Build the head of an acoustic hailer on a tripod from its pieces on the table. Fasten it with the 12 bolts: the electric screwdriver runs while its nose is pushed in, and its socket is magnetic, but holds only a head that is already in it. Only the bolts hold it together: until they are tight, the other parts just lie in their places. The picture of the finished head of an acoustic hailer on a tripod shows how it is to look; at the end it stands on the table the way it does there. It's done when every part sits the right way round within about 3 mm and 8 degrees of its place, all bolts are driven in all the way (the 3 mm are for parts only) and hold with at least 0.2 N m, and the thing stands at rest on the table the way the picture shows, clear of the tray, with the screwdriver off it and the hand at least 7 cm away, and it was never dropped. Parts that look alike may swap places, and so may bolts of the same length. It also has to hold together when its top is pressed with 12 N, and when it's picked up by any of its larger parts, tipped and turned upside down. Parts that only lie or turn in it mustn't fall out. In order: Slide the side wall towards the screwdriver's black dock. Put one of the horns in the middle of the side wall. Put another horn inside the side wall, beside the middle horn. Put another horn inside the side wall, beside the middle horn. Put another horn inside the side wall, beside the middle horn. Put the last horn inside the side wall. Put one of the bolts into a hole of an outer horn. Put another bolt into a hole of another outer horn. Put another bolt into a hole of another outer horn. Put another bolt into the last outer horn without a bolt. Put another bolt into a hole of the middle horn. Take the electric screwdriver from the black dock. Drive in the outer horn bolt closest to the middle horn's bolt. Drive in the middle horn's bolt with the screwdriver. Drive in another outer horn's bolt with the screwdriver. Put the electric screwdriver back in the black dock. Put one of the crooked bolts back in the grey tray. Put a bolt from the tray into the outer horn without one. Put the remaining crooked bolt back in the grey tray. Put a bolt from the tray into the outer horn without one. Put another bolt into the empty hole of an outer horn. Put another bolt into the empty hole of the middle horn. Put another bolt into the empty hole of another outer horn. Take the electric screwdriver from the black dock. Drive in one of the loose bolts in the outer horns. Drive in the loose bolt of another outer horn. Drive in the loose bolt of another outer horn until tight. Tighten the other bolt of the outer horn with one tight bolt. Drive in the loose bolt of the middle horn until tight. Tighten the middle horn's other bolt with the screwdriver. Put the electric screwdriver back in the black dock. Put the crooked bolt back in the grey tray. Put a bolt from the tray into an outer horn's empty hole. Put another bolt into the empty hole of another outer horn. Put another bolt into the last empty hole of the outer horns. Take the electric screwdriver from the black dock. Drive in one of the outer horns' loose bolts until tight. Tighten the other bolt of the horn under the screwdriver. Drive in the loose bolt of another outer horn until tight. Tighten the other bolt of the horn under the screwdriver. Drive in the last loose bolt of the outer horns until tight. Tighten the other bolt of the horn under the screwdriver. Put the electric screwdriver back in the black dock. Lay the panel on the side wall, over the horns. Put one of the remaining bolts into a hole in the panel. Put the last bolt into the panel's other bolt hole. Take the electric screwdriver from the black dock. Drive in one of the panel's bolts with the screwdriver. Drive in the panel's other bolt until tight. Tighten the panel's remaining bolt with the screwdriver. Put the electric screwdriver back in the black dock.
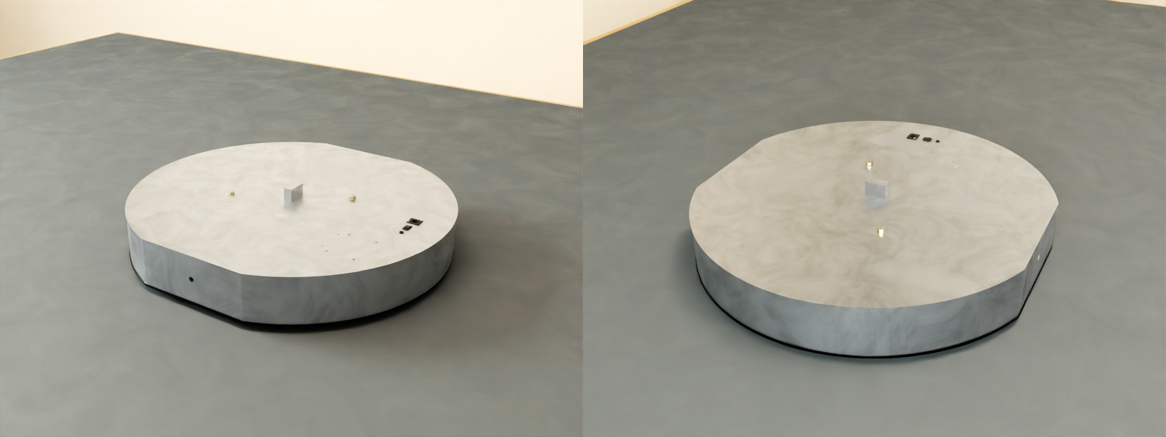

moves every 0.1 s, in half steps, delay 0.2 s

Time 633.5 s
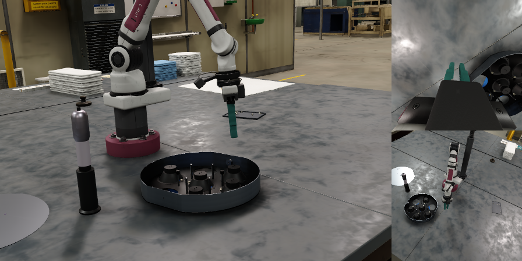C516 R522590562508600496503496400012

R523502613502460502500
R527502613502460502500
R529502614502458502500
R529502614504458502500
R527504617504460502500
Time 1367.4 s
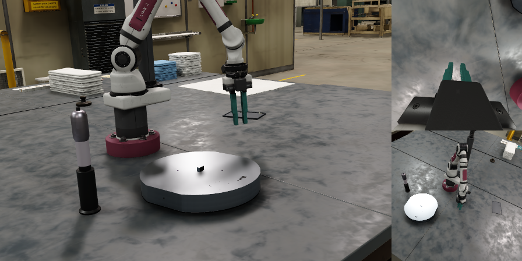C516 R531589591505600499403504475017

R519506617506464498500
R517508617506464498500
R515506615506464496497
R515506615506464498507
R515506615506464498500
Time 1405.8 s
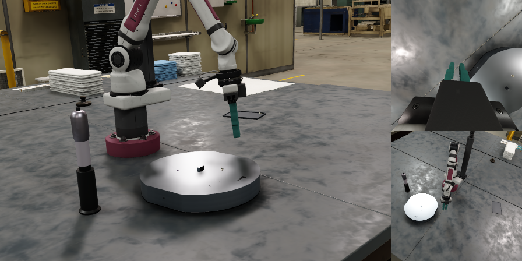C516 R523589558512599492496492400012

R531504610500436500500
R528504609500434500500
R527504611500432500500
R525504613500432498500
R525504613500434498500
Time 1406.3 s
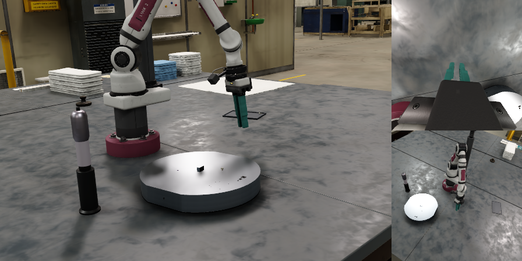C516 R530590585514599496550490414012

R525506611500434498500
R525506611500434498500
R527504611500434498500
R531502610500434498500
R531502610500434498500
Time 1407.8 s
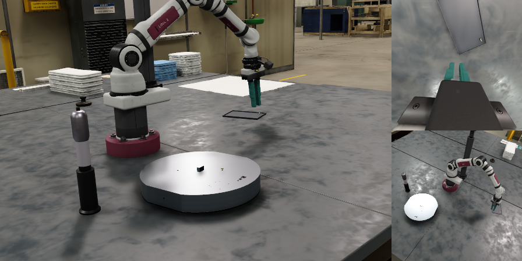C516 R553593666510599511579485559012

R518532569502464496500
R513538551502472496500
R508538530504482498500
R505532512504490498500
R504518504
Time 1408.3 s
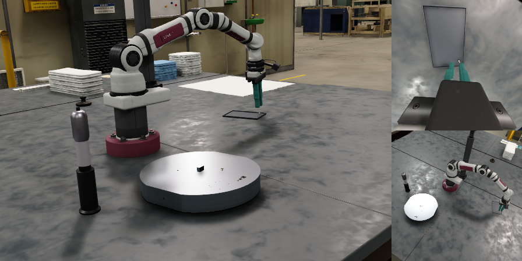C516 R558601685508599513555485582012

hold
R502502500500500500500
hold
hold
hold
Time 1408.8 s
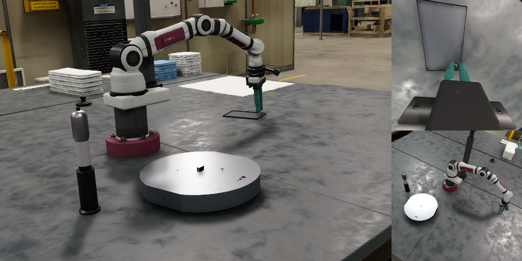C516 R558604685508599515553483583012

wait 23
R500504500500496500500
R500512500500492500500
R500514498500492500500
R500508498500494500500
hold
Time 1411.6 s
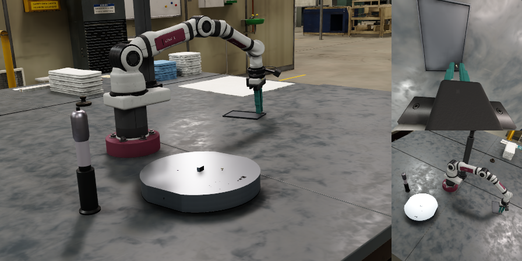C516 R558606685507599515550483585012

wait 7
R500498500
hold
hold
hold
hold
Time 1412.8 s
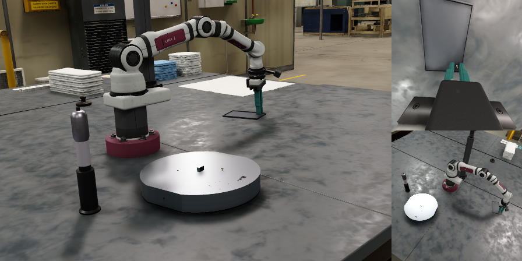C516 R558606685507599515549483586012

hold
hold
R500500500500500500496
hold
R500500500500500500497
R500500500500500500497
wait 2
R500500500500500500504
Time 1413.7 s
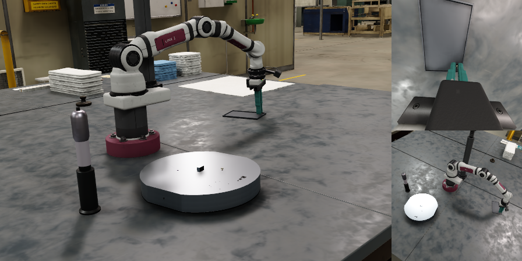C516 R558606685507599515549483586006

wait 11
R500490500500506500500
R498478498500512500500
R493480490500520500500
R491492483500528500500
R491504485500528500500
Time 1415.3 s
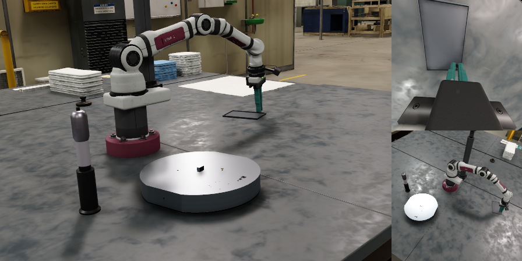C516 R558603684509599515555483582006

R495512490498520500500
R498516498
R500514500
R500510500
hold
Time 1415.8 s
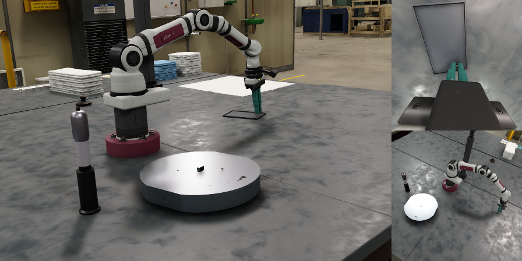C516 R556606682511599513566483573006

hold
hold
hold
R500500500500500500514
R500500500500500500506
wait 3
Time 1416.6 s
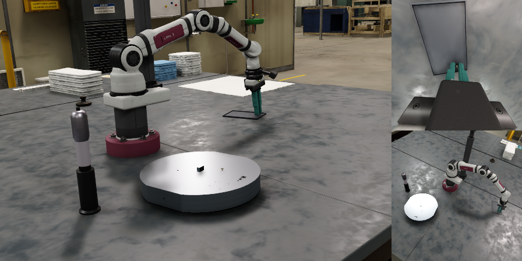C516 R556606682511599513566483573018

hold
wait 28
R500496500498498496500
R502486500493492488500
R502480498487484477500
R502482498476474463500
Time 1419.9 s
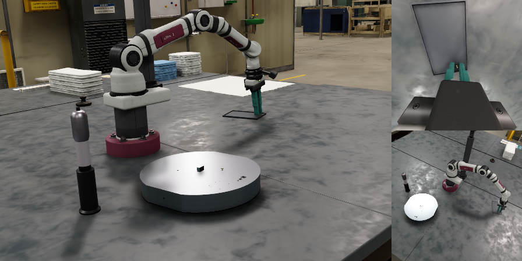C516 R556605682513598512565483574012

R500486500469468456500
R498492502465462454500
R498496502463462454500
R498500504461464454500
R498500502463472450503
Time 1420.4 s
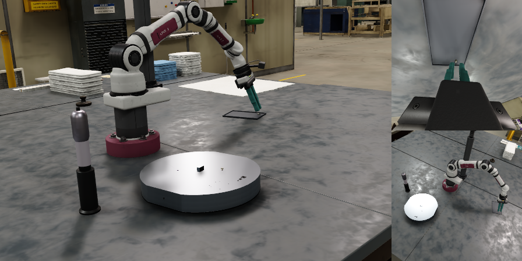C516 R557601682544590497537485592012

R500500500467484446500
R502500502474496441496
R504500502484508441500
R502502500493514448500
R500504496498514462506
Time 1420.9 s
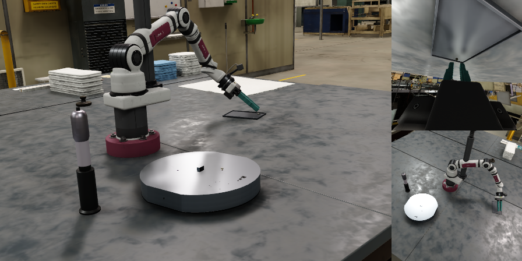C516 R556601683579559484519500598015

R500506496501510476500
hold
hold
R500500500500502500500
hold
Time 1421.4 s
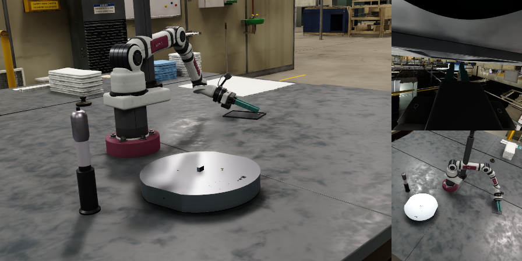C516 R556602683589538477527496596011

hold
hold
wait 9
R500506498
R500512496
R500510498
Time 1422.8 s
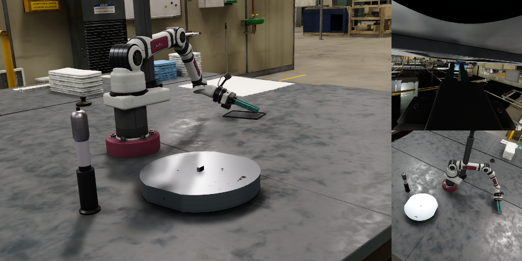C516 R556602683589538476528496596011

hold
R500502500
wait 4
R500502500
hold
R500502500
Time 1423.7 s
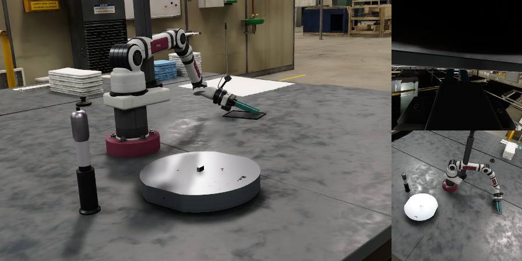C516 R556604683589538476528496596011

hold
R500502500
hold
hold
R500500500
hold
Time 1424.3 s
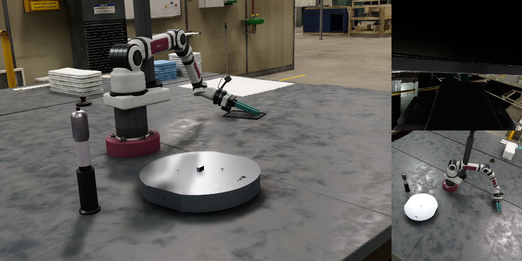C516 R556604682589538476528496596011

hold
hold
hold
hold
hold
hold
hold
hold
hold
hold
R502500500
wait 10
R500500500500500500496
hold
R500500500500500500497
hold
hold
hold
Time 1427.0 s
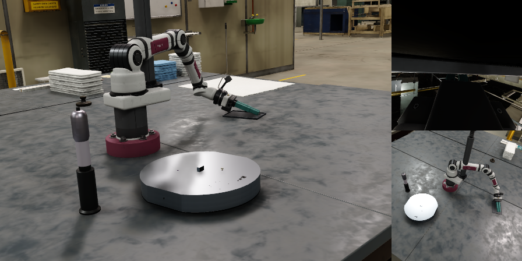C516 R556604682589538476528496596006

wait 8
R500490500
R500472498502502502500
R497460480509508510500
R489454453515518519500
R484460425522528527500
R482472403528534528500
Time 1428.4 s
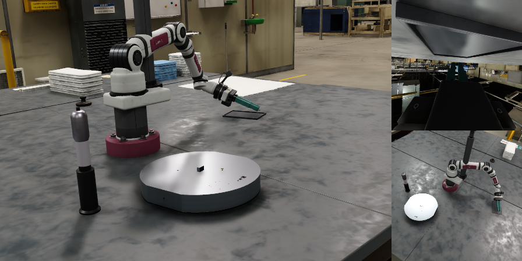C516 R555597678585545474533493594006

R482486391531542524500
R481494387533548520500
R479498387533552516500
R475498385533556512500
R473498387533558508500
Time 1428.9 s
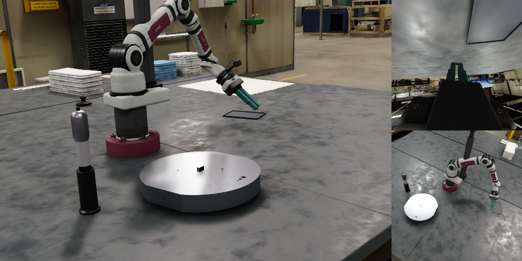C516 R550594652563569464565478572006

R473498387532560506500
R471500388530564502500
R471502389528566500500
R471502389528566496500
R472500391526568494500
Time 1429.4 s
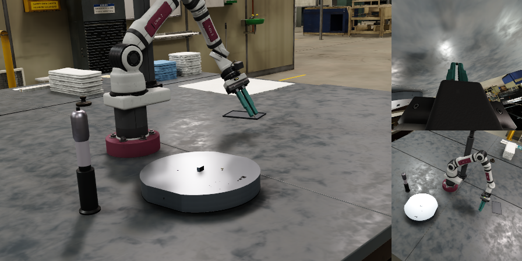C516 R543594624540582459592466522006

R470498394524568495500
R470498394524568493500
R468498394521568491500
R466498396519570491500
R466498400517570491500
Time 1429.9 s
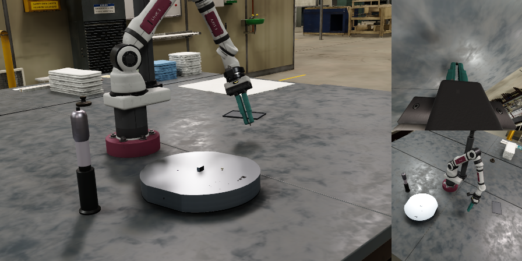C516 R534594595521590462581463454006

R466494402515570491500
R464492404515570489500
R462490404515570489500
R460492404513570487500
R456492402511570487500
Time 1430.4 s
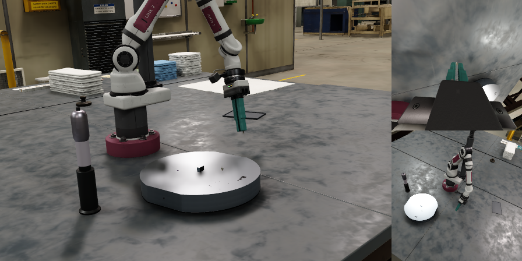C516 R526592573509594468541467415006

R452494401511570487500
R450494401509568489500
R448494403509568489500
R446492403509568487500
R442492405507566488500
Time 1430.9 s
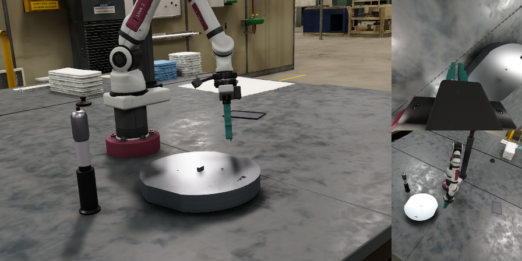C516 R514591549503597476481477404006

R436490408507566490500
R433488410508562492500
R429490410508560492500
R431492416506556492500
R433494424504552494500
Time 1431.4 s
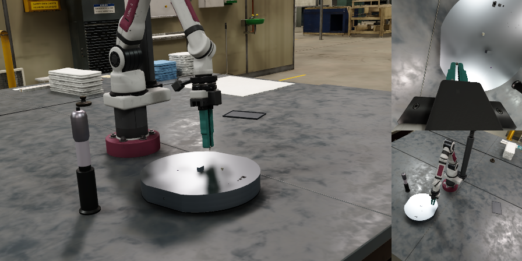C516 R499588527502599484431490428006

R442496433504544494500
R451498445504536496500
R461498458502526496500
R472498470500518498500
R483500479500512500500
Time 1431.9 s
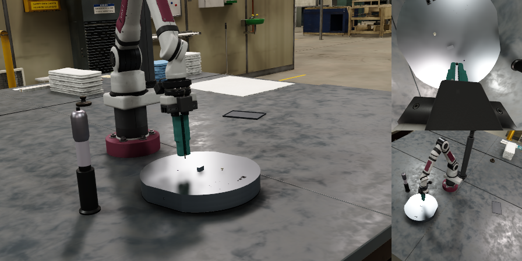C516 R486587511504599488410498456006

hold
hold
hold
hold
hold
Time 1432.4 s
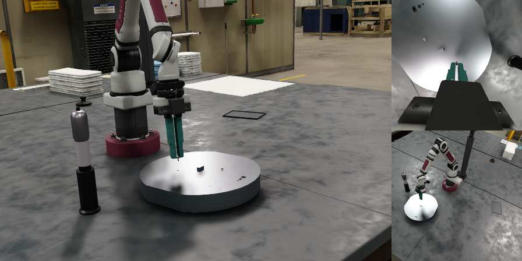C516 R484587509503599488408498461006

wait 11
R498512502
R498528504
R496536506
R498526504
hold
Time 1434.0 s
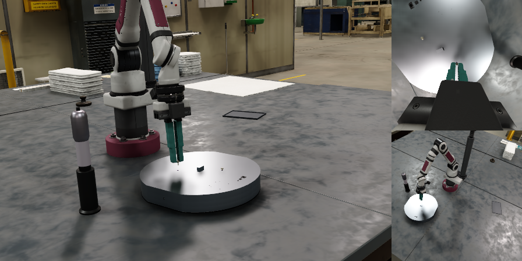C516 R483592510503599488408498461006

hold
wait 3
R500502500
R500504502
R500506502
R500504500
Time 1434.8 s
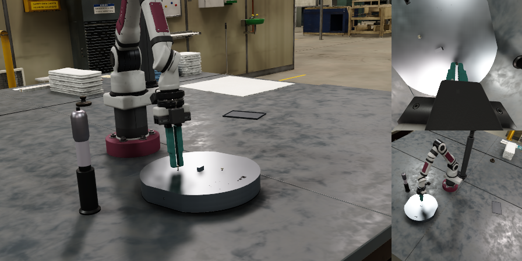C516 R483594510503599488408498461006

R500506500
hold
hold
R500502500
hold
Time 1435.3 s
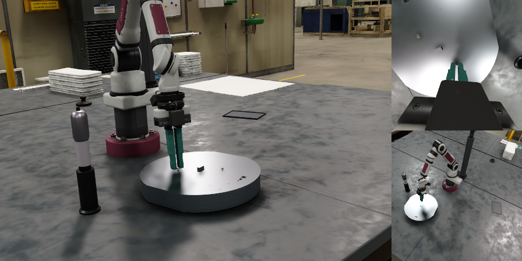C516 R483595510503599488408498461006

R500502500
R500504500
hold
hold
hold
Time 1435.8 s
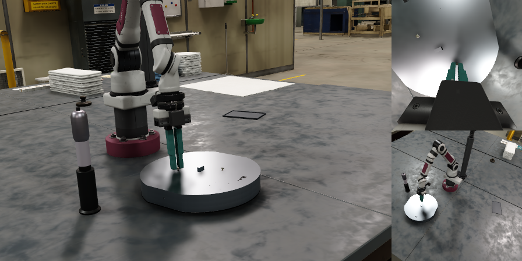C516 R483595510503599488408498461006

hold
hold
hold
hold
hold
